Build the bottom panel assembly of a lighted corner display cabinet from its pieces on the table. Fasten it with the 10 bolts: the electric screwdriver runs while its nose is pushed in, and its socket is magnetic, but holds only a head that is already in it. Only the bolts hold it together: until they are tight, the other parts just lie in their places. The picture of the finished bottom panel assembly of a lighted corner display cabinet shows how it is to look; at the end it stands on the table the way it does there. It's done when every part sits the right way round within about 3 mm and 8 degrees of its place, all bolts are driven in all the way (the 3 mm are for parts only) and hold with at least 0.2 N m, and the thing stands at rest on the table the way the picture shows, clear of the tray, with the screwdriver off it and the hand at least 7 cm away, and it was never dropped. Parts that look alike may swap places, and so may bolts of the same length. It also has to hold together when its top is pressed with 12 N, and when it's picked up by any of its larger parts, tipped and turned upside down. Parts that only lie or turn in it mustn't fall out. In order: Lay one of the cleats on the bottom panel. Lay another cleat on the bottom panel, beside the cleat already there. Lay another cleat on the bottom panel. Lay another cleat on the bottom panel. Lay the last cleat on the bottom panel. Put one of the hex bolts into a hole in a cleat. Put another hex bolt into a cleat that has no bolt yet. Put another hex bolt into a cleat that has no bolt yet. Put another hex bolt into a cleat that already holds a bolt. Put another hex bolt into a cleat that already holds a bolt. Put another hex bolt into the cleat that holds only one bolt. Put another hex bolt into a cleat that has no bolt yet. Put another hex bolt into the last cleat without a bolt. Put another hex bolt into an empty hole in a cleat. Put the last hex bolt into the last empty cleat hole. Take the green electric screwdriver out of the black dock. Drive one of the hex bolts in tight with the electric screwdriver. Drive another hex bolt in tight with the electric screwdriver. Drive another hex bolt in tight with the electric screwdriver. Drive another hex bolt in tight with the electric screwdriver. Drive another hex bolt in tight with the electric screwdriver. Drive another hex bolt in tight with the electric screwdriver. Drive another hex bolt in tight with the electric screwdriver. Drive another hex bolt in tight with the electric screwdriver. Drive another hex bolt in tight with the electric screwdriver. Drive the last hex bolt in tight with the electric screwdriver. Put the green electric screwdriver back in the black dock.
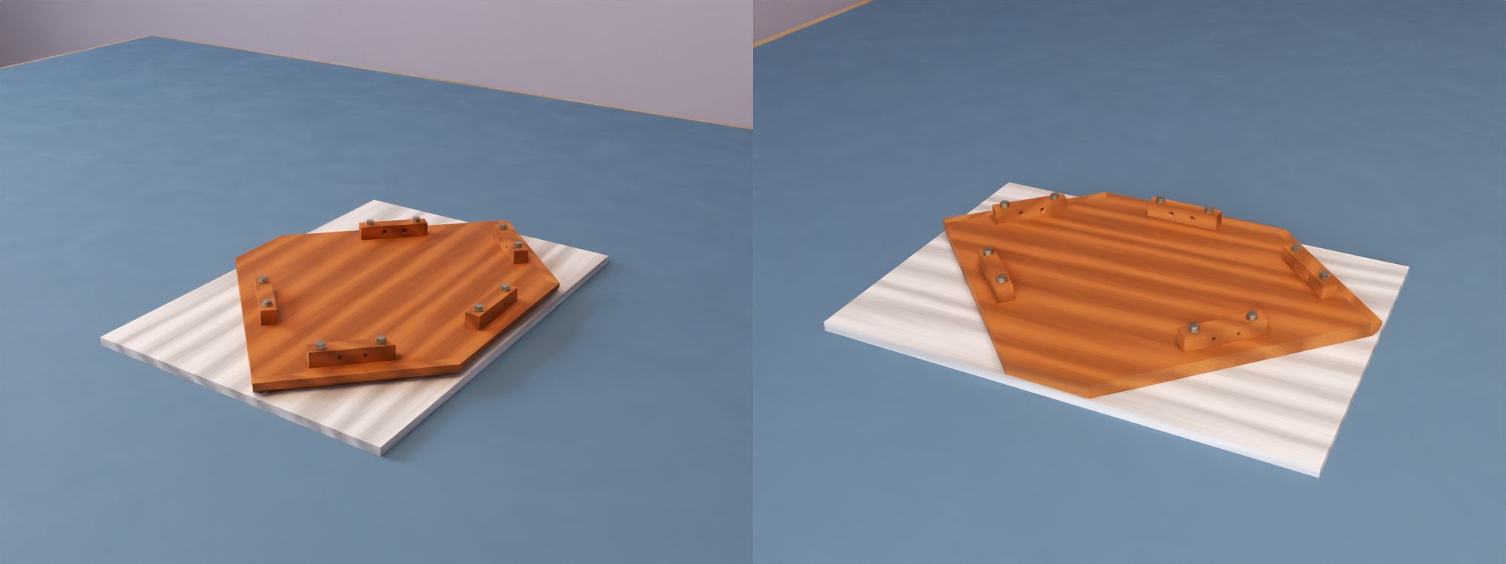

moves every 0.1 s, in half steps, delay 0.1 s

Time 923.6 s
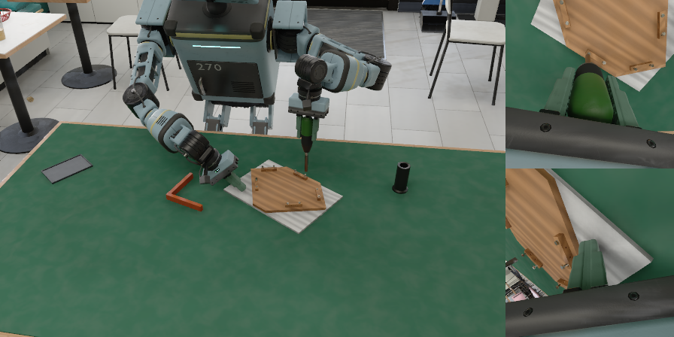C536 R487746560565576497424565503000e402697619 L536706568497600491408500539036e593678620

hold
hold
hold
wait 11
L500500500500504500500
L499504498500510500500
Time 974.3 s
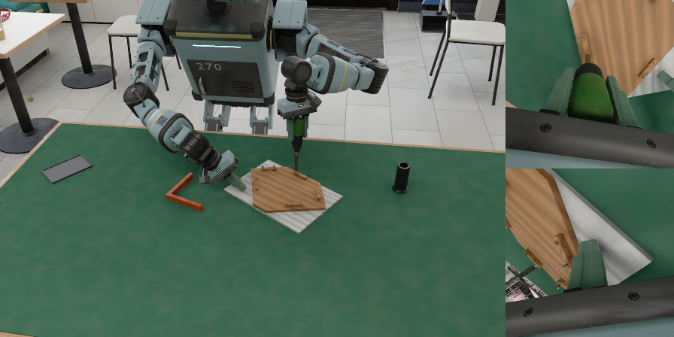C536 R487746560565576497424565503000e402697620 L530710574503599490408499461036e591680617

L500510500e506490502
L500512500
L501510498e503492503
L501510498
hold
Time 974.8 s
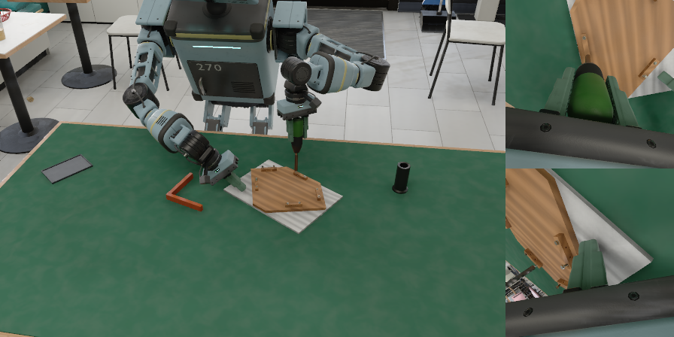C536 R487746560565576497424565503000e402697619 L530711574503599490408499461036e592677618

R500514500
hold
L501510498
R499512502
hold
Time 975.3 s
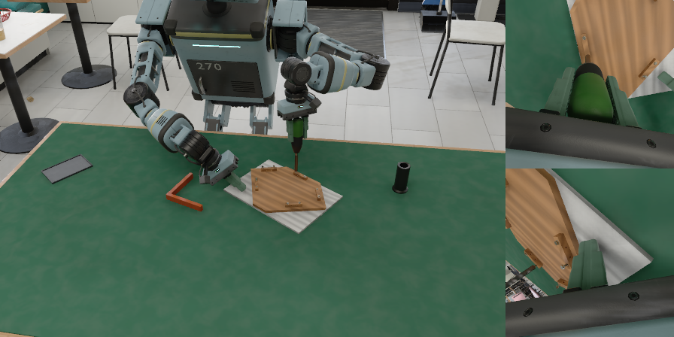C536 R487746560565576497424565503000e402697620 L530711574503599490408499461036e592677618

L501510498
hold
hold
L500510500
hold
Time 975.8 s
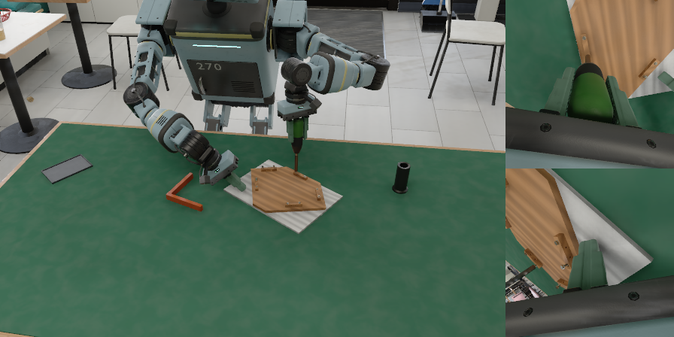C536 R487746560565576497424565503000e402697620 L530711574503599490408499461036e592677618

L499510498
L499510498
hold
hold
L500510500
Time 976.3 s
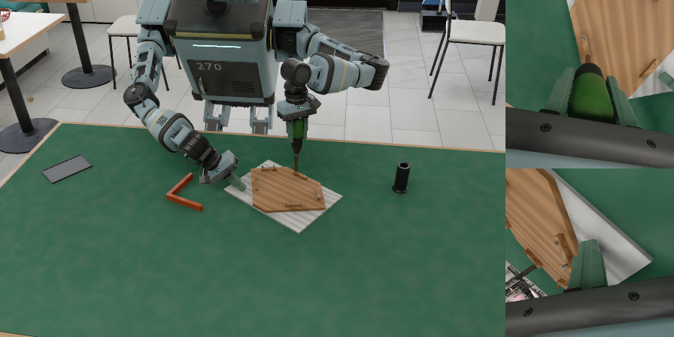C536 R487746560565576497424565503000e402697620 L530711574503599490408499461036e592677618

hold
hold
L501510498
hold
hold
